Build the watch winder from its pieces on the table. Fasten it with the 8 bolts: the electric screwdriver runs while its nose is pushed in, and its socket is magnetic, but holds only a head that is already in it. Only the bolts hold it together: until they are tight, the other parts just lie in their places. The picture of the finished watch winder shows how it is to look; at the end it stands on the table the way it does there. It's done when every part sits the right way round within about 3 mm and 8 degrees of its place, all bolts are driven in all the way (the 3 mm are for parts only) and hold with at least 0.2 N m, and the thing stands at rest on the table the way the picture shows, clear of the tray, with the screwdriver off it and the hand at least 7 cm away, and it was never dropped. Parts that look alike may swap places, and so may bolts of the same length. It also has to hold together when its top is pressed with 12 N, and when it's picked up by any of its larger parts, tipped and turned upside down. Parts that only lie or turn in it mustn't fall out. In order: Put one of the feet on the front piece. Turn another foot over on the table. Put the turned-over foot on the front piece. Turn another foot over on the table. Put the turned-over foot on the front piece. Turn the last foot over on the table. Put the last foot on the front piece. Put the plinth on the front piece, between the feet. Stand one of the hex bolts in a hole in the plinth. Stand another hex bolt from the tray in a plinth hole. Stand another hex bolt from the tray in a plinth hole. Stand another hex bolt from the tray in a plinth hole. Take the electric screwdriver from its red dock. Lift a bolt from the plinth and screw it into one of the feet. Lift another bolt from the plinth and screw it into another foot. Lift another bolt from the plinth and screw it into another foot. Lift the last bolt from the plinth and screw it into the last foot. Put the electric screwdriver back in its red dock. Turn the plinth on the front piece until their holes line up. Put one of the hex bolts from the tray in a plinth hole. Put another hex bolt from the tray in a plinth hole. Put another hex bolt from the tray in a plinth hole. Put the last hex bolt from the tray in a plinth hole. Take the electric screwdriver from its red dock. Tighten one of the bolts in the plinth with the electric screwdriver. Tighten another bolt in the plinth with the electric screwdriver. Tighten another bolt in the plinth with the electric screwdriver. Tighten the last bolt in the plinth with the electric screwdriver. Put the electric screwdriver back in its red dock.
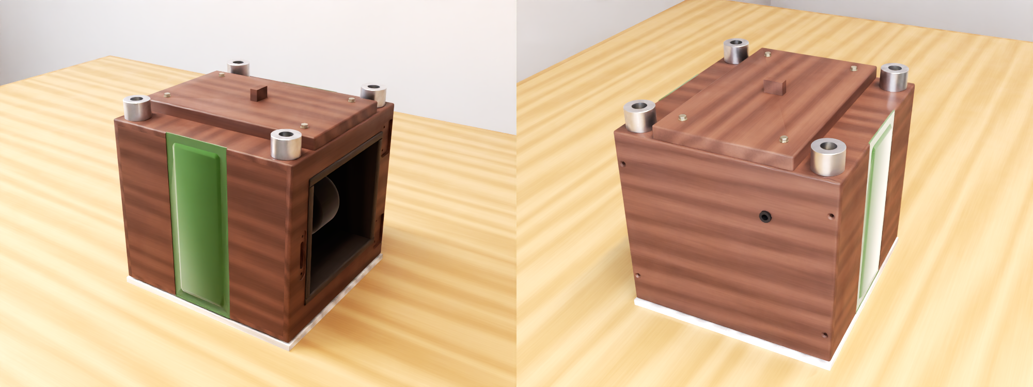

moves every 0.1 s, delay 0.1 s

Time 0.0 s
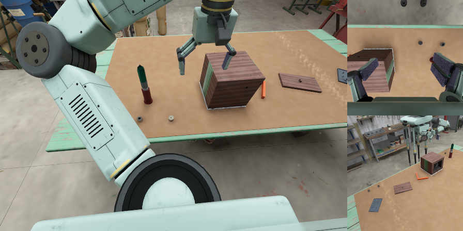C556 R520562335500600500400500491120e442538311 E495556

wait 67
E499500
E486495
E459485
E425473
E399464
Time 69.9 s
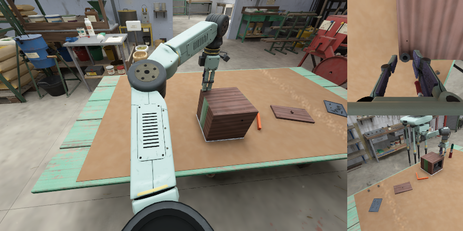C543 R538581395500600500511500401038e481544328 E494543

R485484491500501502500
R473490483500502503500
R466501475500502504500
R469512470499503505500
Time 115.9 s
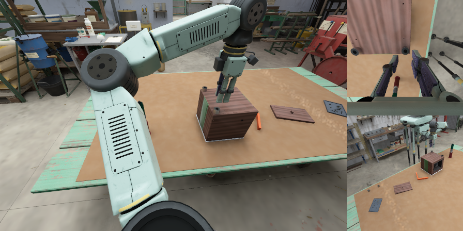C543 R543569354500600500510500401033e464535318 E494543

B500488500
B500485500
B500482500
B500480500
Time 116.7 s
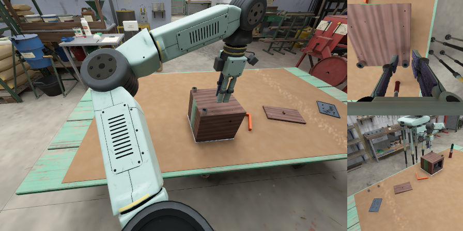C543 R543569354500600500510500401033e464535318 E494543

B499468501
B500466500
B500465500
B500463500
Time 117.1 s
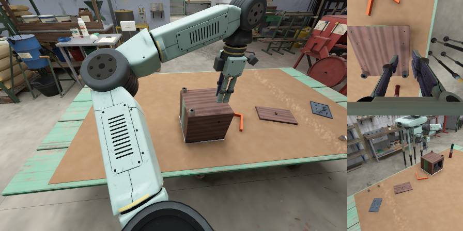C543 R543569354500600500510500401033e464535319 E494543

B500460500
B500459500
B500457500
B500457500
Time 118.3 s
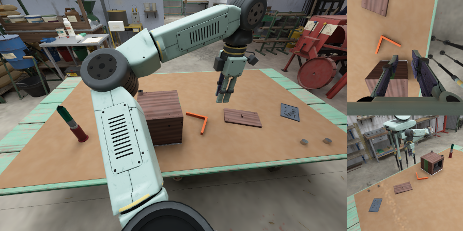C543 R543569354500600500510500401033e464535318 E494543

B499454500
B500454501
B500455500
B500457500
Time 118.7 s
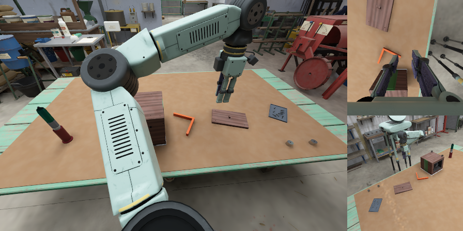C543 R543569354500600500510500401033e464535318 E494543

B500457500
B500459501
B500459501
B500461500
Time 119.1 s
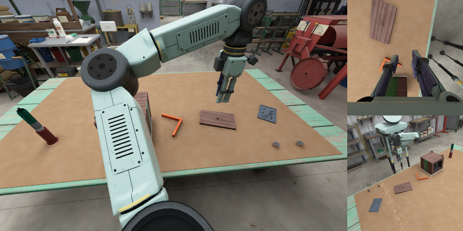C543 R543569354500600500510500401033e464535318 E494543

B499464500
B499466500
B500467500
B500469500
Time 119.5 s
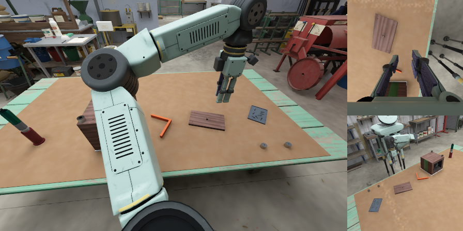C543 R543569354500600500510500401033e464535318 E494543

R500500500 B500472500
B500474500
B500477500
B500479500
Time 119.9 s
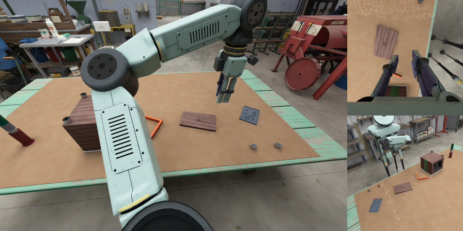C543 R543569353500600500510500401033e464534318 E494543

B500482500
B500484501
B500487501
B500490500
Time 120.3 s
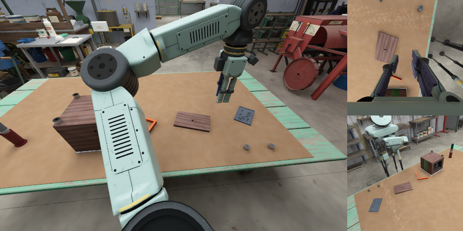C543 R543569353500600500510500401033e465534318 E494543

B500492499
B500495500
hold
hold
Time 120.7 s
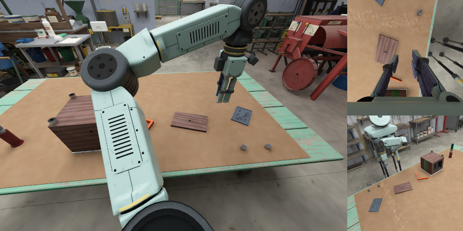C543 R543569353500600500510500401033e464534318 E494543

hold
hold
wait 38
R500500500500500500505
R501502500500498500500
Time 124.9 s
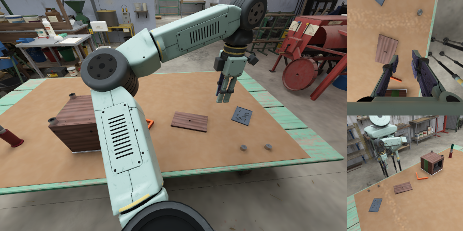C543 R543569353500600500510500401033e464534318 E494543

R503504499500495501500
R506508498500491502500
R509512497500486503500e509501504
R514518496499479504500e514509511
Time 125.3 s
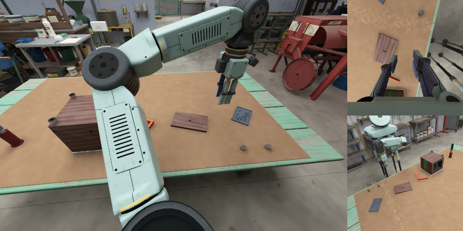C543 R544571353499600500517500402038e465534319 E494543

R519524494498471505500
R522527492497465505500
R523529490496463505500e522513513
R522529491495463505500
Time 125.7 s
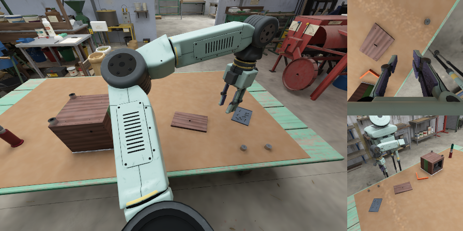C543 R552581350492600495555500417038e473535322 E494543

R522532492495462505500e519515512
R523531492495462504500
R523531492494462502500
R524532493493462501500
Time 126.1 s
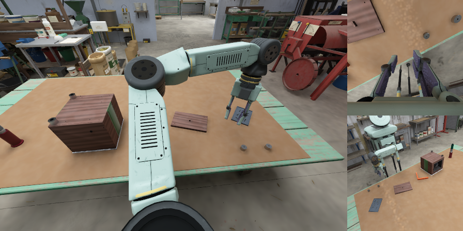C543 R562594347491598483591501458038e482542328 E494543

R524533492493462500500e504521509
R524534491494462499500e498527510
R524535490494462498500
R522535490494465498500
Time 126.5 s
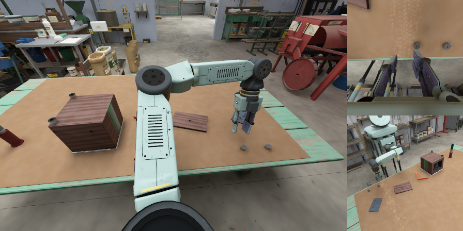C543 R573610343506595471598500519038e484552332 E494543

R519535492494468497500
R514530495496477497500
R506522498499488498500
R502514500500495499500
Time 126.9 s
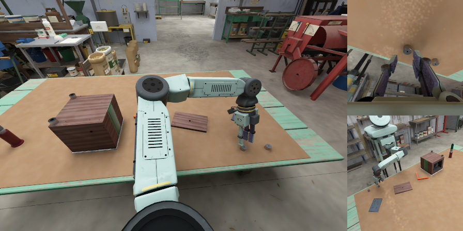C543 R580623340520593469584501555038e482557333 E494543

R500509500
R500505501
hold
R500500500
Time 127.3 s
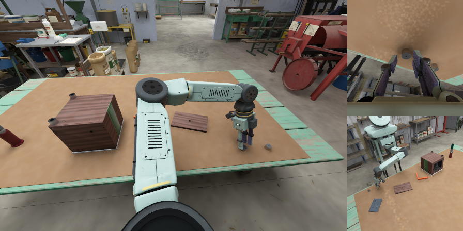C543 R581627340522593469581500558038e481559333 E494543

hold
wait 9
R500501500
R501503501
R501505502
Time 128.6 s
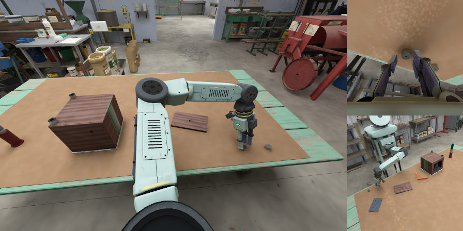C543 R581627340522593469581500558038e481559333 E494543

R501506502
R500505501
R500505500
R500505500
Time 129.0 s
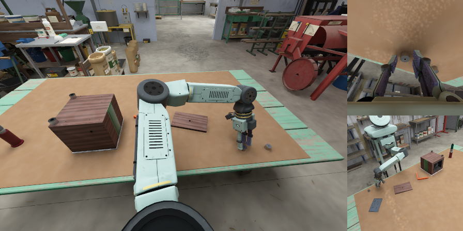C543 R581630341522593469581500558038e482560334 E494543

R500505500
R500505500
R500506500
R500506501
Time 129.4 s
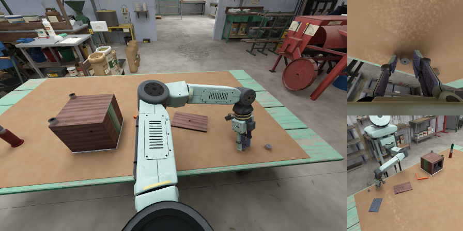C543 R581632341522593469581500558038e482561334 E494543

R500500500
hold
hold
hold
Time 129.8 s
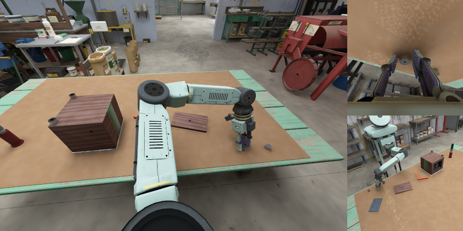C543 R581632341522593470581500558038e482561334 E494543

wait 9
R500501501500500500462
hold
hold
R499501499
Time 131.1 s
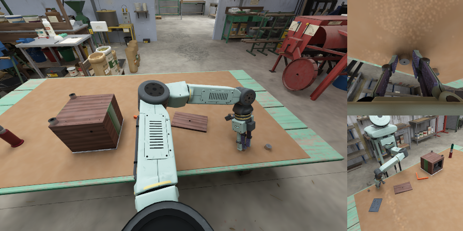C543 R581632341522593470581500558032e482561334 E494543

hold
hold
hold
hold
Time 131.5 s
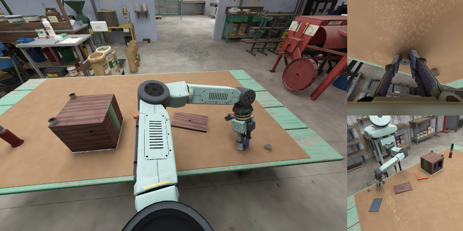C543 R581632341522593470581500558025e482561334 E494543

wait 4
R500500500
R501495500502500501500
R501490500504500503500
R502490499509500506500
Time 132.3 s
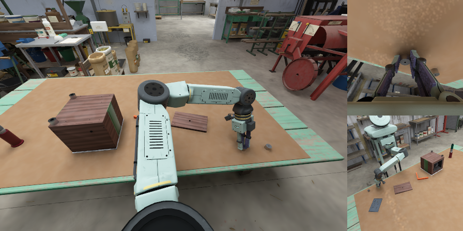C543 R581631341521593470581500558025e482560334 E494543

R502495499513500509500
R502498498514501511500e520479496
R501499498514500511500e520489498
R502499497515500510500e520493499
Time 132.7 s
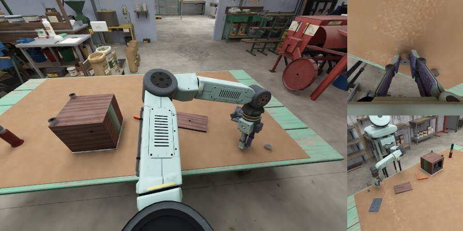C543 R582629340510599486581500558025e489551332 E494543

R502498497515500510500e521495499
R502498497515500511500e523497499
R501499498515500511500e525500500
R501500497515500511500e525502500
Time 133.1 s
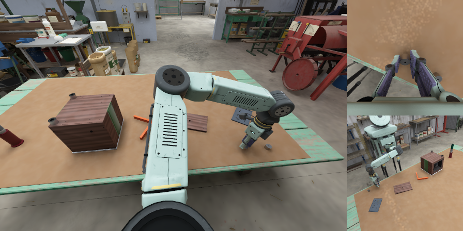C543 R582628339494599508581500558025e497548332 E494543

R501500497515500511500e527504499
R502501497515500511500
R502501497515500511500
R502500497515500511500
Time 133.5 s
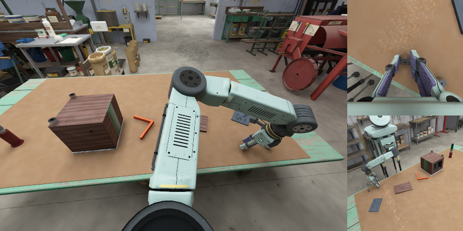C543 R583628338479593530581500558025e509549331 E494543

R502500497514500511500
R502501498515500511500
R502502498515500510500
R502502498515500510500
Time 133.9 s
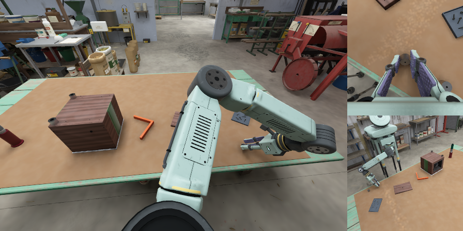C543 R584628337465580549581500558025e523547326 E494543

R502502498515500511500e534502486
R502502498514500510500
R501501498512500509500
R500501499509500507500
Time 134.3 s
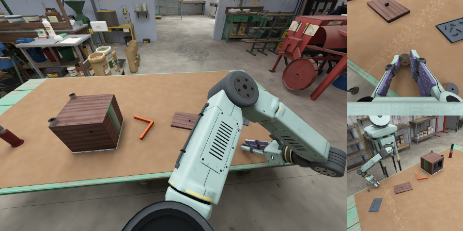C543 R584629336454561564581500558025e537548321 E494543

R500502499506501504500
R500504499504500502500
R500504500502500501514
R500503500500500501511
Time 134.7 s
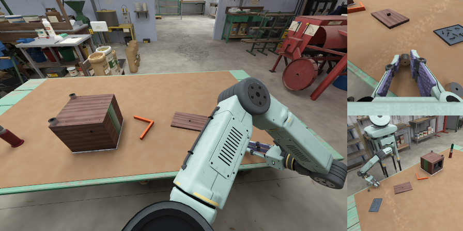C543 R585630336450551570581499558025e543551319 E494543

hold
R500500500500500500500
hold
hold
hold
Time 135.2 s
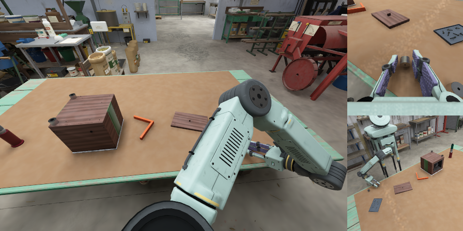C543 R585631336450550570581500558036e544552318 E494543

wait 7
R500498501499500499500
R500494502497500498500
R500491502494500496500
R500494501490500493500
R499497500486500490500
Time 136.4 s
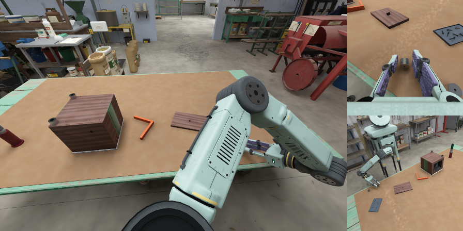C543 R585629336451555568581500558036e541549319 E494543

R499498500485500489500
R499498501485500489500
R499499501485500489500
R499499501485500489500
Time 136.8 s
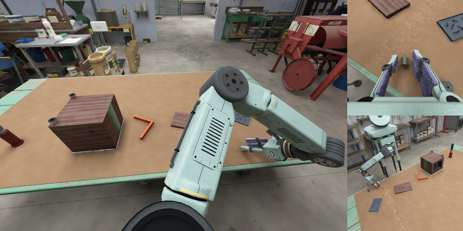C543 R584628336461574555582500558036e528546324 E494543

R499499501485500490500e465509514
R498499502485500490500e465517515
R498499502485500490500
R498499503485500489500
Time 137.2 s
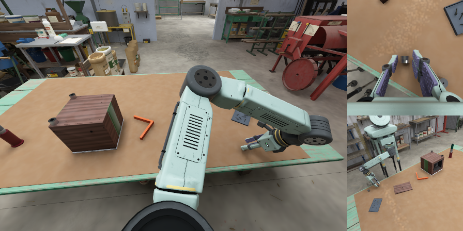C543 R584627337474589536582500558036e514549330 E494543

R499499502485500489500
R499500502485500489500
R499501502485500490500
R498501503485499490500
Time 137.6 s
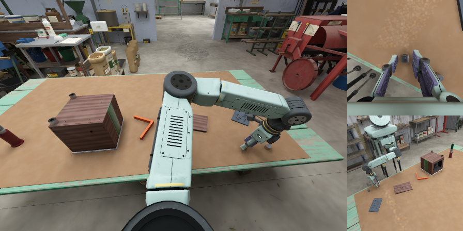C543 R583627338489598515582500558036e500554333 E494543

R498500502485499489500
R498500502485500489500
R499501502485500489500
R499501501486500489500
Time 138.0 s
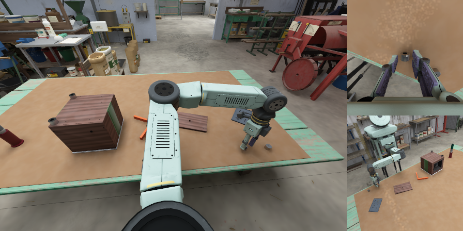C543 R583627339505600493581500558036e490562335 E494543

R499501501486500489500
R499501501485500490500
R499502502485500490500
R499503502485500489500
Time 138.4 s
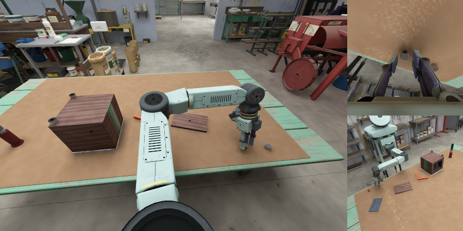C543 R582627339520594472581500558036e482573336 E494543

R499503501485500489500
R500502501486500490500
R500502501487500491500
R499502501489500492500
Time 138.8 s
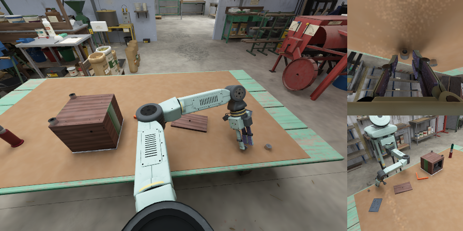C543 R582628340534582453581500558036e478585335 E494543

R499502501492500494500
R500502500495500497500
R500503500497500499500
R500504500
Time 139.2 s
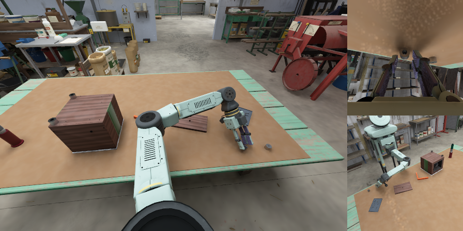C543 R582629340541572443581500558036e477592334 E494543

hold
hold
R500499500500500499500
hold
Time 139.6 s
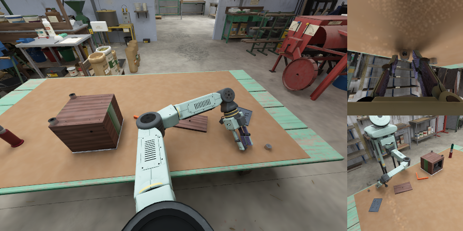C543 R582630340541571442581500558036e477593334 E494543

R500500500500500500500
hold
hold
hold
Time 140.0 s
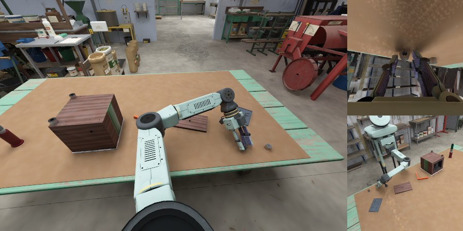C543 R582630340541571442581500558036e477593334 E494543

hold
R500501500
R500503500
R500504500
R500505500
R500505500
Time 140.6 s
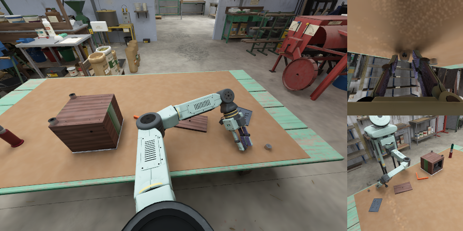C543 R582631340541571442581500558036e477594333 E494543

R500500500
hold
hold
hold
hold
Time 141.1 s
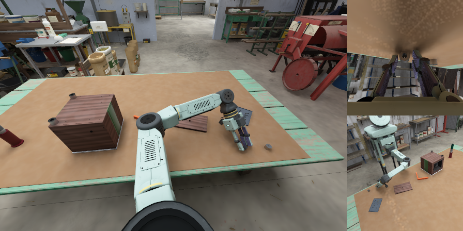C543 R582631340541571442581500558036e477594333 E494543

hold
hold
hold
R500501500
hold
hold
hold
hold
hold
R500501500500500500464
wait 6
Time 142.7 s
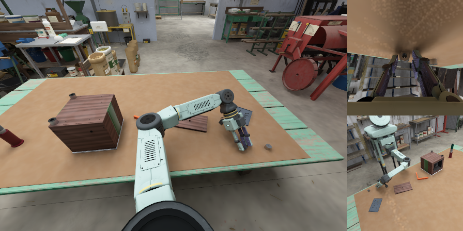C543 R582631340542571443581499558032e476594333 E494543

hold
hold
hold
hold
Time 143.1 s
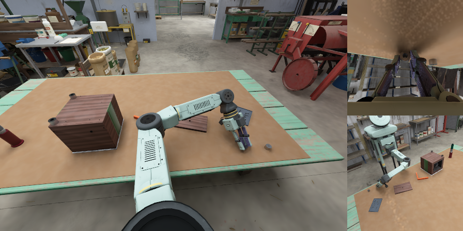C543 R582631340542571443581500558025e477594333 E494543

hold
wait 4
R500499500501500501500
R501495500503500503500
R502493500506500505500
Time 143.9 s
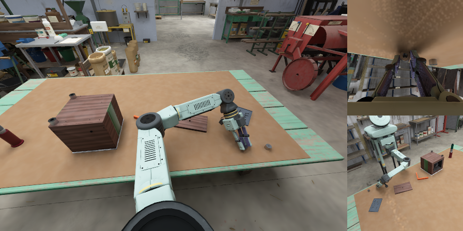C543 R582631340541572443581500558025e476594333 E494543

R501494499511500508500
R501497499514500510500
R502498498515500511500
R502499497516500511500
